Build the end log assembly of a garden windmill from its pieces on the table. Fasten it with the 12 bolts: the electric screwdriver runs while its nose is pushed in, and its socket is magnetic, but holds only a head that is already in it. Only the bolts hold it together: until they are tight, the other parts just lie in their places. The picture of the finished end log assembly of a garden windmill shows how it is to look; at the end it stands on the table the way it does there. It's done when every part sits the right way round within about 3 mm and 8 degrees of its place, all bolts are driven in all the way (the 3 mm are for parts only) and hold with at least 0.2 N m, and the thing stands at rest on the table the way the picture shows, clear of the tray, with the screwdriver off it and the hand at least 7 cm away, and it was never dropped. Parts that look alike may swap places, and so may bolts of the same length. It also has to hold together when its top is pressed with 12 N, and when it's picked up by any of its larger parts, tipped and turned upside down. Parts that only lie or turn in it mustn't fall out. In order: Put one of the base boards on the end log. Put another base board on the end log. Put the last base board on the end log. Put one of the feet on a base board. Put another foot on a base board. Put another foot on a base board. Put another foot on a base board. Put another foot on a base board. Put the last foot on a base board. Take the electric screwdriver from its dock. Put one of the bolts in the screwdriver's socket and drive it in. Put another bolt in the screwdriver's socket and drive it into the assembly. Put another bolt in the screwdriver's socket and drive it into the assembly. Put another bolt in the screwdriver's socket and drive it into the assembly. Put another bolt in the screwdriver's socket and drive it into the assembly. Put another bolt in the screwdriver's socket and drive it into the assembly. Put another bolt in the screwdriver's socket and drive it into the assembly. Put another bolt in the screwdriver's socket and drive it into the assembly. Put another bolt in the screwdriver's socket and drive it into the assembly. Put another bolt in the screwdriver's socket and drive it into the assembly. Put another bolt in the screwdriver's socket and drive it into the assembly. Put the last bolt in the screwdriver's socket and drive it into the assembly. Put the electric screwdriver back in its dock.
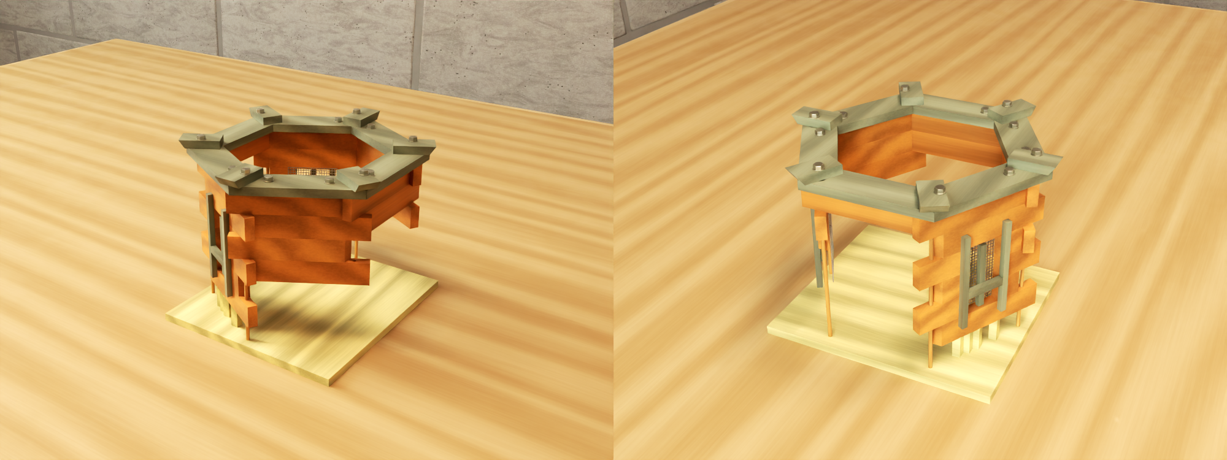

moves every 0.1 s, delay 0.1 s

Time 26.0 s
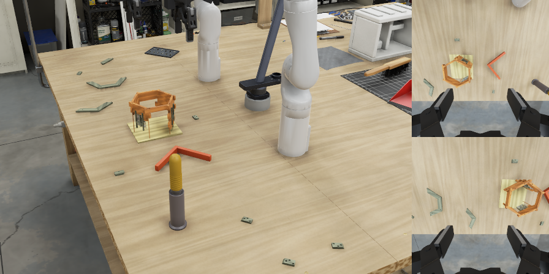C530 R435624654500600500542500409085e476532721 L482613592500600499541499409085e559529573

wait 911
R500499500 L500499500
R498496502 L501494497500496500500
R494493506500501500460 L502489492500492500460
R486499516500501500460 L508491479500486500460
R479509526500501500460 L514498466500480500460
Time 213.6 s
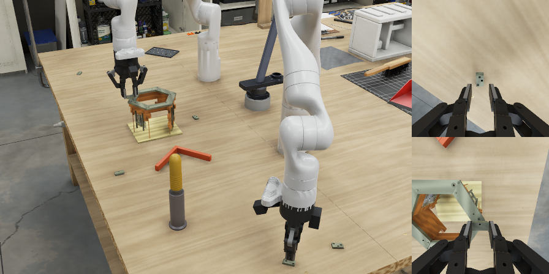C530 R435666604500600499408500461028e469554667 L549694450501600501533499594030e549559505

hold
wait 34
R500503500
R500506501
R501507502
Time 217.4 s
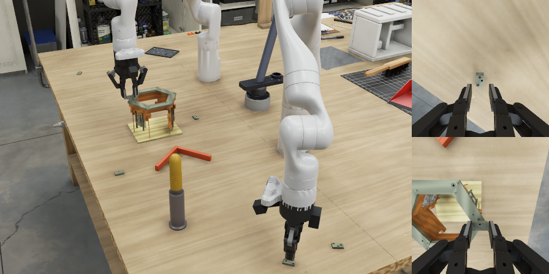C530 R435667604500600499408500461028e469554667 L549694450501600501533499594030e549559505

R500505501
hold
hold
R500500500
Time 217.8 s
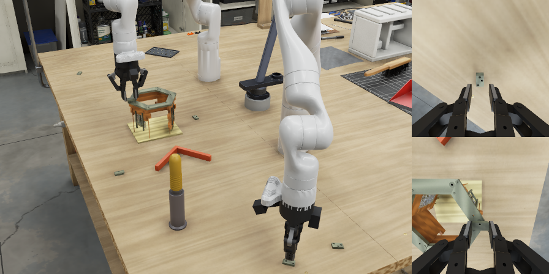C530 R435668604500600499408500461028e469554667 L549694450501600501533499594030e549559505

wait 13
R501500500501500501500
R502500501
hold
hold
hold
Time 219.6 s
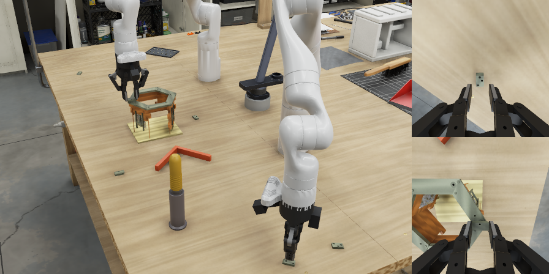C530 R435669605500600500408500460028e470554666 L549694450501600501533499594030e549559505

hold
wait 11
R499500499499500499500
R499501499498501498500e500499501
hold
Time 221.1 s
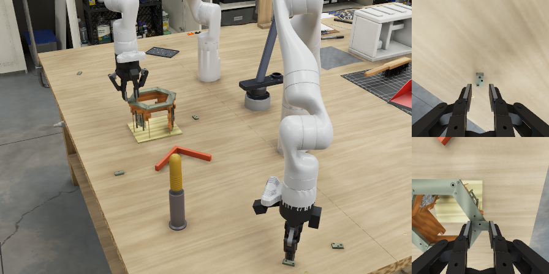C530 R435668604500600499408500461028e469554666 L549694450501600501533499594030e549559505

hold
hold
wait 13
R500499501
R500499501500500499500
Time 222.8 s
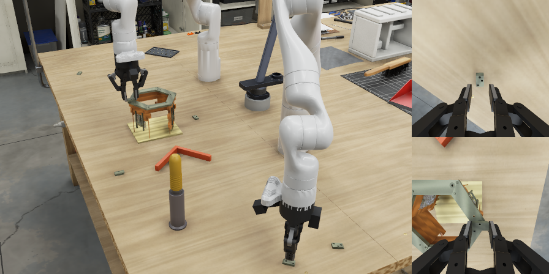C530 R435669604501600498408501461028e469554666 L549694450501600501533499594030e549559505

hold
hold
hold
hold
hold
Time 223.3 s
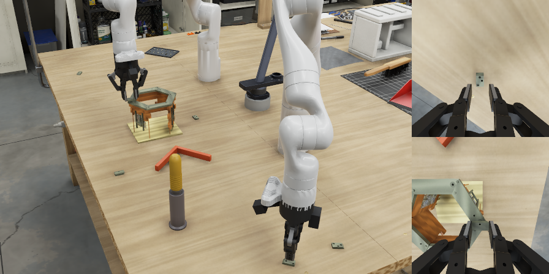C530 R435668605502600498408501461028e469554667 L549694450501600501533499594030e549559505

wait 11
R500502500
R500504500
hold
R500502501
hold
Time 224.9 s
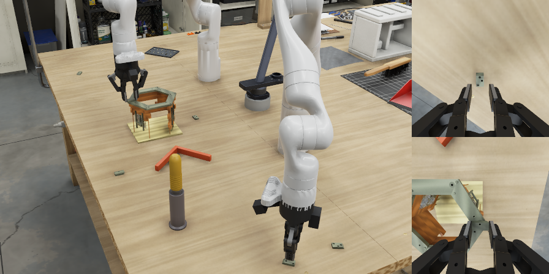C530 R435669605502600498408501461028e469554666 L549694450501600501533499594030e549559505

hold
hold
hold
hold
hold
hold
hold
hold
hold
hold
hold
hold
hold
hold
hold
hold
hold
hold
hold
hold
hold
R500502500
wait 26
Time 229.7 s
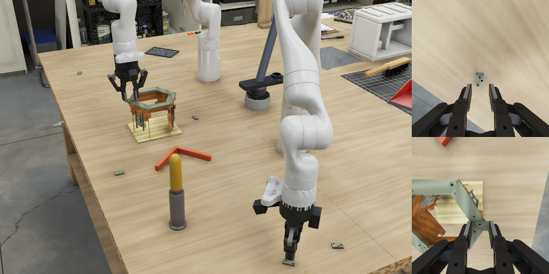C530 R435669605502600498408501461028e469554666 L549694450501600501533499594030e549559505

hold
hold
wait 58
R500502501500500500515
R500502501500500500511
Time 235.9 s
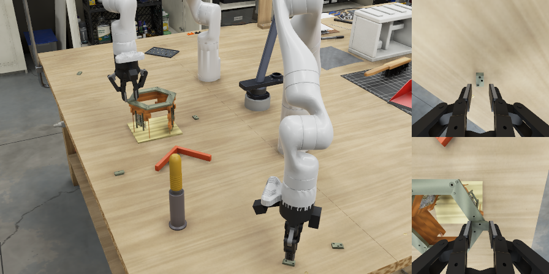C530 R435669605502600498408501461028e469554666 L549694450501600501533499594030e549559505

hold
hold
R500497499 L500501500
R500491499 L499504500
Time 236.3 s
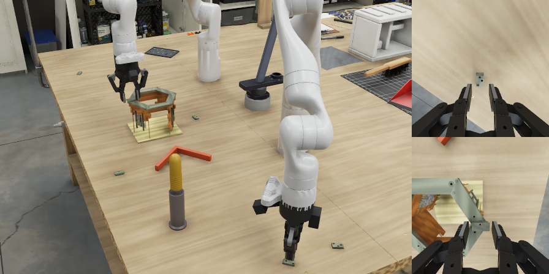C530 R435670605502600498408501461039e469554666 L549694450501600501533499594030e549559505

R500485499499500500500 L499509501500499500500
R499480501497500499500 L499514501
R498477503493500497504 L499515500
R498474503486500494500 L499512500
